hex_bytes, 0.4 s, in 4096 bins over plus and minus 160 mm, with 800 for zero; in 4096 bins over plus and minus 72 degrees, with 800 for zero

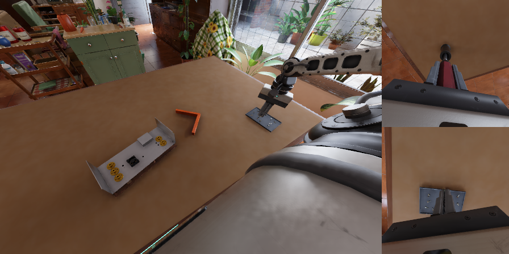R 328 409 425, -15 99 -7, -83 -8 55, 2. L -711 292 -118, 0 100 0, 99 0 -11, 28. Base. Head -33 50. Camera 476, 0 77 64, 100 0 0

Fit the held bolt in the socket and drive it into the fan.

C49A208AB71E98D8CCFFC93997053F800800800FFB800800800800800
